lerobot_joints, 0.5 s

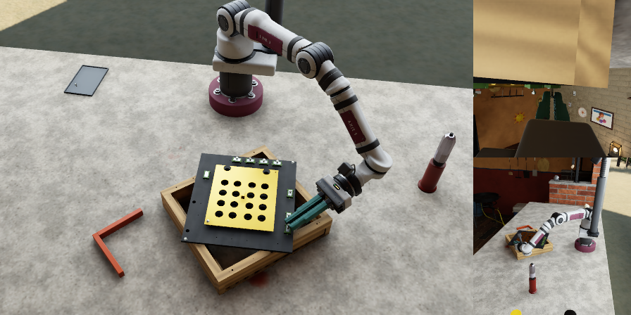R joints -47 79 52 -106 103 -81, 513 205 91, 61 -74 -27, 77 64 0, 6. Camera 1135 169 966, -67 -10 -73, -15 99 0
{"j1.pos": -46.9, "j2.pos": 79.0, "j3.pos": 51.9, "j4.pos": -106.0, "j5.pos": 102.8, "j6.pos": -80.6, "grip.pos": 7}

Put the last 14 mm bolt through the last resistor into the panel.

{"j1.pos": -46.9, "j2.pos": 79.5, "j3.pos": 51.6, "j4.pos": -106.0, "j5.pos": 102.6, "j6.pos": -80.3, "grip.pos": 0}
